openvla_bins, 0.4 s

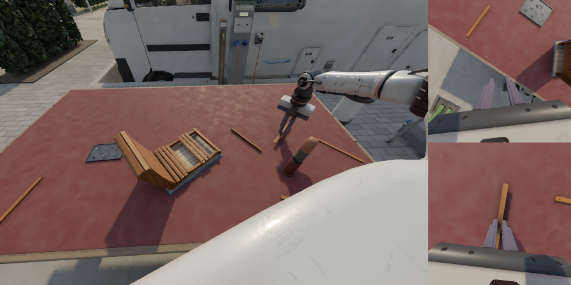R 339 -55 709, 0 65 76, 76 50 -42, 12. L -469 146 246, 0 65 76, 71 -54 46, 32. Base. Head -25 50. Camera 540, 0 -64 -77

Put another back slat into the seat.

69 130 102 128 97 91 19 128 128 128 128 128 128 65 128 128 128 128 128
